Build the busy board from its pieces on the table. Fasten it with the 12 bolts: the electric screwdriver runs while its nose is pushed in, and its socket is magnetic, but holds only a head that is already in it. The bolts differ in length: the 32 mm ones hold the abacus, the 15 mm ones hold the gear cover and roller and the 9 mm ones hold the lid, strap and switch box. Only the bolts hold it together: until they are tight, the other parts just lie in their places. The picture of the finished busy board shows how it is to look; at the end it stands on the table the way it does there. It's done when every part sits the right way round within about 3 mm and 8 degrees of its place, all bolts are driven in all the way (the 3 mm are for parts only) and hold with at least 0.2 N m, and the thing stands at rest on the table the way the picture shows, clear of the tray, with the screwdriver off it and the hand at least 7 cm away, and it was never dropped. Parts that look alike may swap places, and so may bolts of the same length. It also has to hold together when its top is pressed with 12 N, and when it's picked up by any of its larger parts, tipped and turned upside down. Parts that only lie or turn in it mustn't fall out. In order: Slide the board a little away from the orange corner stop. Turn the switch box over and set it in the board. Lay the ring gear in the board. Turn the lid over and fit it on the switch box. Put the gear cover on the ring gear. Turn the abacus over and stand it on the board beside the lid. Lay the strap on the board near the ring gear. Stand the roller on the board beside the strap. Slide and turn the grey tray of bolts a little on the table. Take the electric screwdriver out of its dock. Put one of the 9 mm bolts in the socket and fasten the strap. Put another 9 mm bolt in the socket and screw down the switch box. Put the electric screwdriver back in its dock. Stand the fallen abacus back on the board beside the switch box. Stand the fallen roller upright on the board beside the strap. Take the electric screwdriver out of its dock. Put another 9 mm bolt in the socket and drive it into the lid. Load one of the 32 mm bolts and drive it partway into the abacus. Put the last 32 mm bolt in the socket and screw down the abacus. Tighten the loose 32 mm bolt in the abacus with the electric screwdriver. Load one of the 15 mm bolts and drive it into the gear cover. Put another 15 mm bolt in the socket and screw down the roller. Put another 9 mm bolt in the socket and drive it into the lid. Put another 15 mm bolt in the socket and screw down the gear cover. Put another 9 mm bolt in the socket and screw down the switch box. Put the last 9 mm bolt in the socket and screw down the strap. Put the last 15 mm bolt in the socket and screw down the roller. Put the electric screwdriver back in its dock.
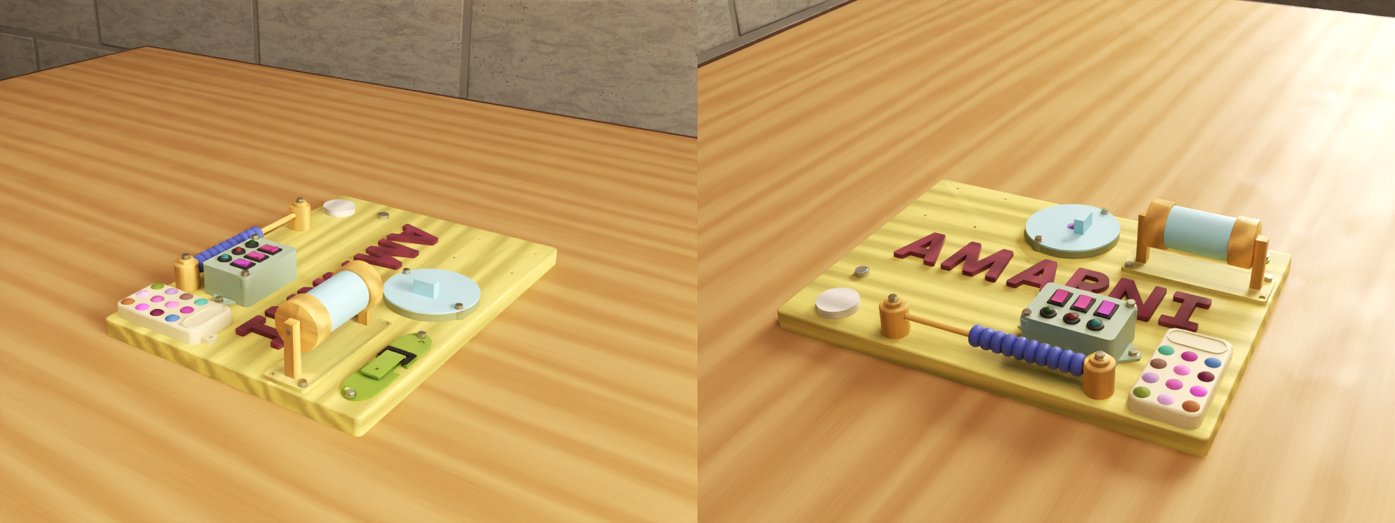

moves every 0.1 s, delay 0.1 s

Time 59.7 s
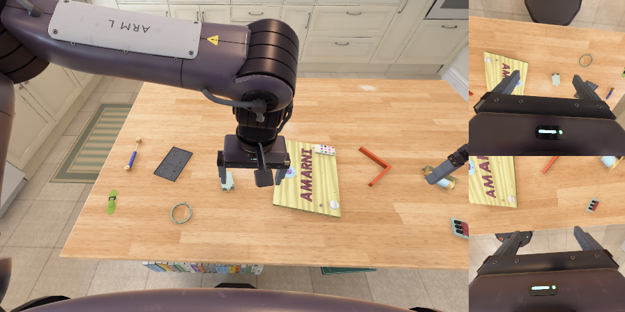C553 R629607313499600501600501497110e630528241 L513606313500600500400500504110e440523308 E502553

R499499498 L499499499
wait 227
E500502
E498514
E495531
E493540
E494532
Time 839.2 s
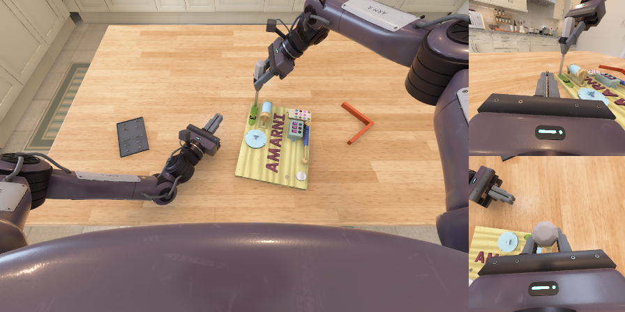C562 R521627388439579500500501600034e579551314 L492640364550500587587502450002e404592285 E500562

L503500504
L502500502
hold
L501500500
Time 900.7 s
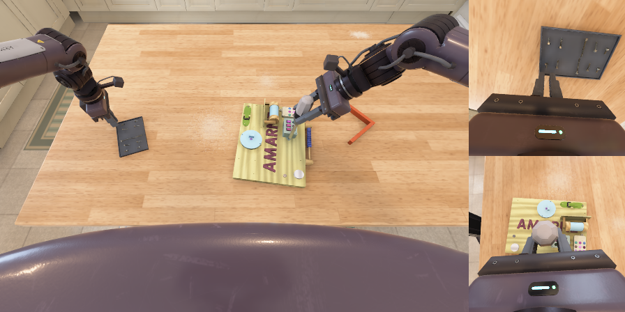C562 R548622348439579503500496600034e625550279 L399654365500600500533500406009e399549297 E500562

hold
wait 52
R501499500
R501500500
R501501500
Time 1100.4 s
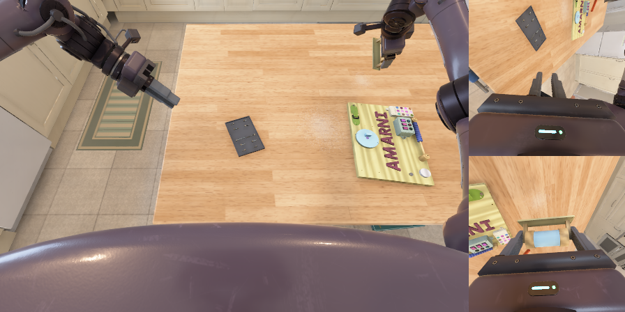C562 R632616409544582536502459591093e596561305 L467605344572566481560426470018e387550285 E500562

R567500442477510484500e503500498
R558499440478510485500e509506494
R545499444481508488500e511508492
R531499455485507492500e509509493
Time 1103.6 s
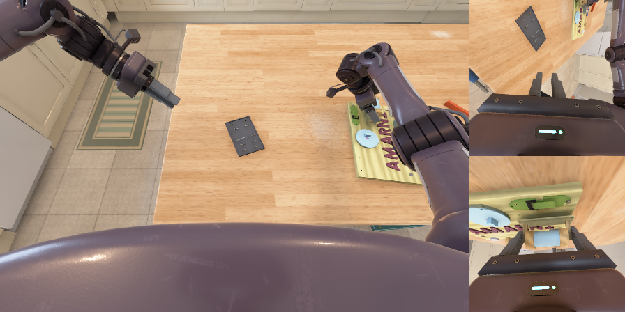C562 R629648376569572490514500599093e590582301 L467605344572566481560426470018e387550285 E500562

hold
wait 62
R499500497
R499501497
R499502497
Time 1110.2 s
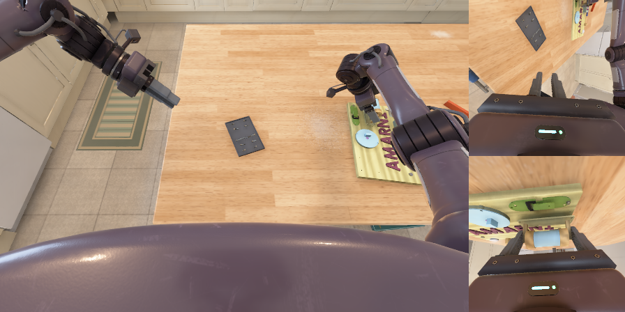C562 R628648376569572490514500599093e590582301 L467605344572566481560426470018e387550285 E500562

R499502497
R499502497
R499501497
R499501497
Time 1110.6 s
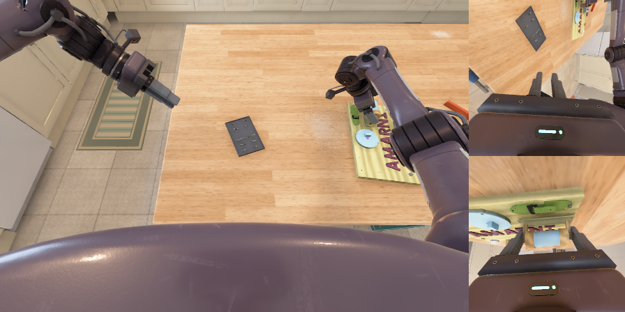C562 R628650376569572490514500599093e590583301 L467605344572566481560426470018e387550285 E500562

hold
R499500498
hold
R499500499
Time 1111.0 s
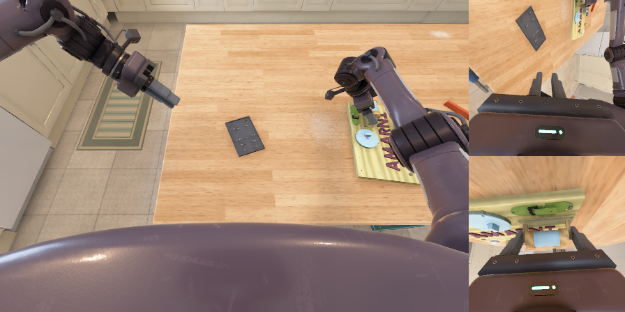C562 R628650376569572491514500599093e590583301 L467605344572566481560426470018e387550285 E500562

hold
R499501498
hold
R499501497
hold
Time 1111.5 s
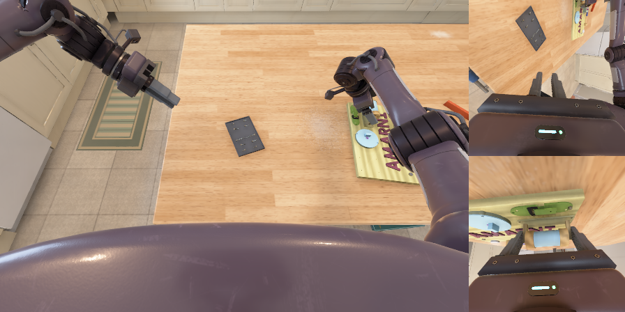C562 R628650376569571490514500599093e590583301 L467605345572566481560426470018e388550285 E500562

R500501497
R501501497
R501501498
hold
R500501499
R499501498
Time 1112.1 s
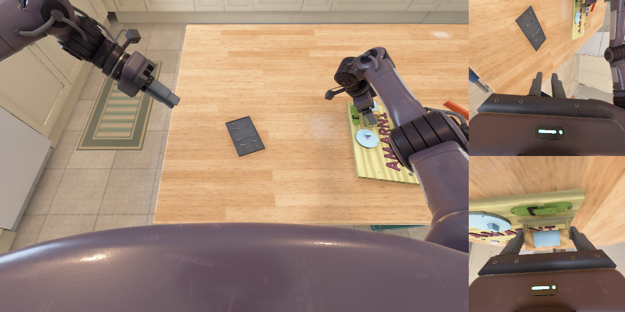C562 R628650376569572490514500599093e590583301 L467605345573566481560426470018e388550285 E500562

hold
hold
R499503497
hold
hold
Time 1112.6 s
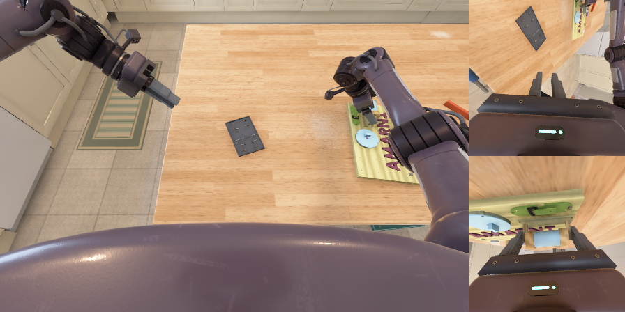C562 R628650376569571490514500599093e590583301 L467605345572566481560426470018e388550285 E500562

hold
hold
R500503498
hold
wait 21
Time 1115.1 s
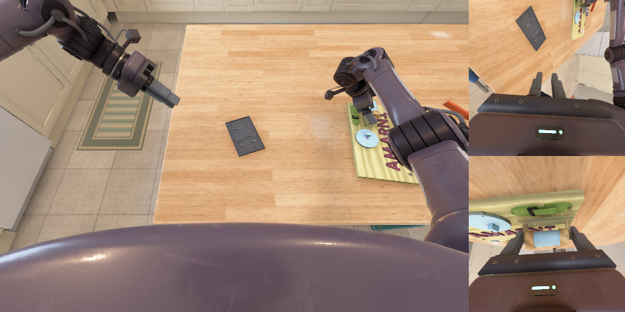C562 R628650376569571490514500599093e590583302 L467605345573566481560426470018e388550285 E500562

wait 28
R500502497
R501500497
R501499497
R501498497
hold
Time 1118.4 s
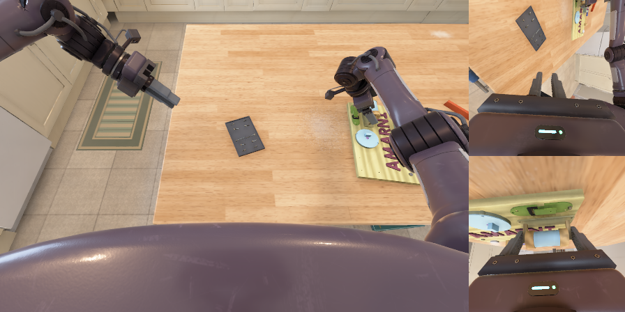C562 R628650376569572491514500599093e590583301 L467605344572566481560426470018e388550285 E500562

R499499498
R499500498
hold
R499500497
